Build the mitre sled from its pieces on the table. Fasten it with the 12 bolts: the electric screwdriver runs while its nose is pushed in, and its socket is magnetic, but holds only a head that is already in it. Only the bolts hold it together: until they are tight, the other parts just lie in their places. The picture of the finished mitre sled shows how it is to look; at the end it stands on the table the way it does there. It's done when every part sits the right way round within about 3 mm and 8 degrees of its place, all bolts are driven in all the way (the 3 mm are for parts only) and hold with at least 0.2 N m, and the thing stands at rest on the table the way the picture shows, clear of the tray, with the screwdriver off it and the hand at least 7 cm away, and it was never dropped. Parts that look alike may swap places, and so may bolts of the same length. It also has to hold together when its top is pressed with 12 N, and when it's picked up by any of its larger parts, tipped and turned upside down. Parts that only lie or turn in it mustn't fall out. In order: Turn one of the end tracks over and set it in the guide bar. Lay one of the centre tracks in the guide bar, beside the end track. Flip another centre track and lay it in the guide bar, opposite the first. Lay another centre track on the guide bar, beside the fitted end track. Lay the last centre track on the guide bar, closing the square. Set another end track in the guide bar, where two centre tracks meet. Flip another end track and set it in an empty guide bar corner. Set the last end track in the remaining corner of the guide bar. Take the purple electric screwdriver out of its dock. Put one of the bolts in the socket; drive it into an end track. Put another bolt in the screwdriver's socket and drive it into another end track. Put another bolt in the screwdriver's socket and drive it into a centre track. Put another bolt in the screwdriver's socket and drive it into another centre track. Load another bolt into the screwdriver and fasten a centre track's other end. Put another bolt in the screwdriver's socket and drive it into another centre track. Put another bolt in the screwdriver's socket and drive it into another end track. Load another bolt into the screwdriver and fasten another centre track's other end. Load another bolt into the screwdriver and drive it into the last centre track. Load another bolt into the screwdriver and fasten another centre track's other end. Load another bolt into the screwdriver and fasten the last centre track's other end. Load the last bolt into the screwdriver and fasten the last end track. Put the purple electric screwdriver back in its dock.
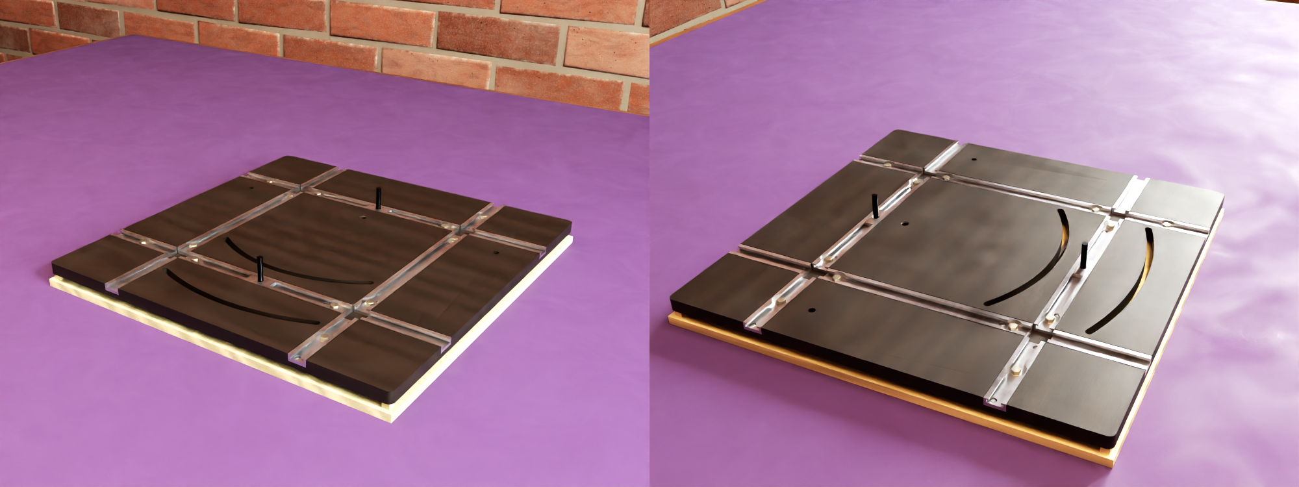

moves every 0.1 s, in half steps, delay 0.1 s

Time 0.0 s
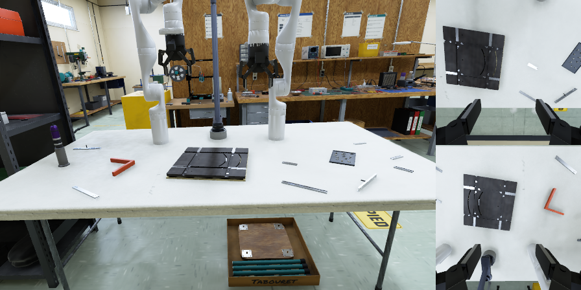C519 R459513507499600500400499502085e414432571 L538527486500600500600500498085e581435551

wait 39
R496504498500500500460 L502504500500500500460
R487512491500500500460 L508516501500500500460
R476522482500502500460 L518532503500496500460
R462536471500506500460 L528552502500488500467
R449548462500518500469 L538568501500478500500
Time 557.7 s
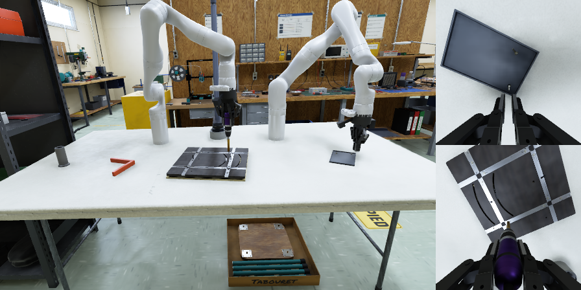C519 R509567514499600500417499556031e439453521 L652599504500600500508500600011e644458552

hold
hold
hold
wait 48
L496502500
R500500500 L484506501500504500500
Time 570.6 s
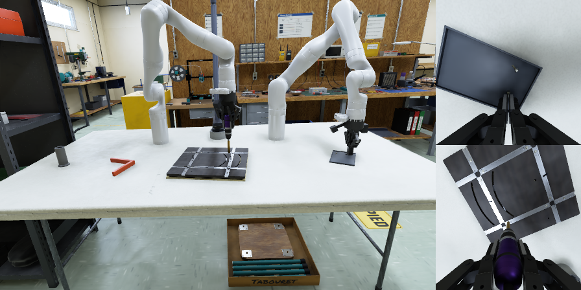C519 R509570515499600499417500556031e439454520 L645604504500600500512500599002e642458547

hold
hold
hold
R496510500
hold
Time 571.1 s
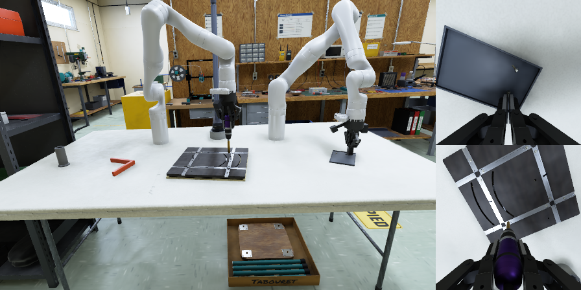C519 R509570515499600500417500556031e439454520 L645604504500600500512500599002e642458547

hold
hold
hold
hold
hold
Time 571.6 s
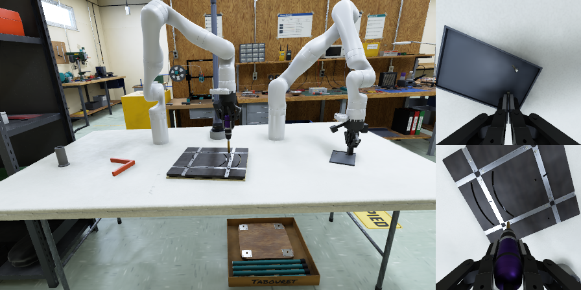C519 R509570515499600500417500556031e439454520 L645604504500600500512500599002e642458547

hold
hold
hold
hold
hold
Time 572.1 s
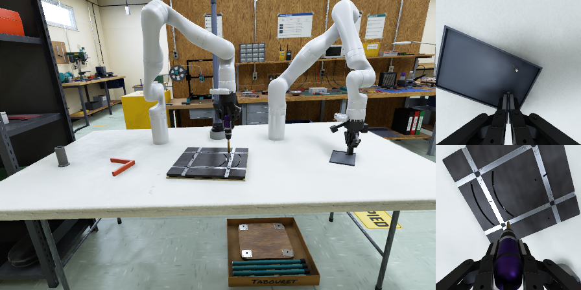C519 R509570515499600500417500556031e439454520 L645604504500600500512500599002e642458547

hold
hold
hold
hold
hold
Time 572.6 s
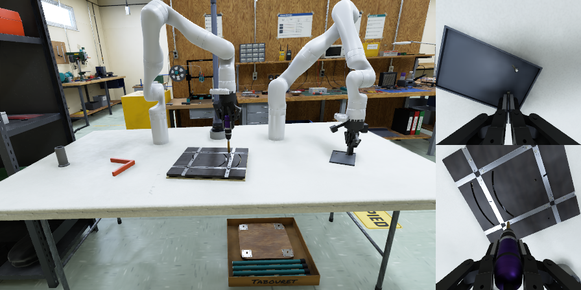C519 R509570515499600500417500556031e439454520 L645604504500600500512500599002e642458547

hold
hold
L500500500500500500503
R498506500
R500502500 L500500500500500500495
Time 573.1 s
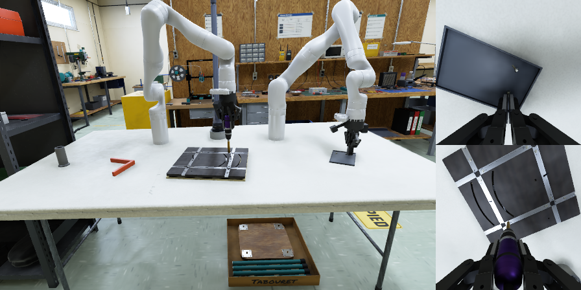C519 R509570515499600500417500556031e439454520 L645604504500600500512500599002e642458547

R500502500
hold
R498504500
hold
R498508500
R496512500
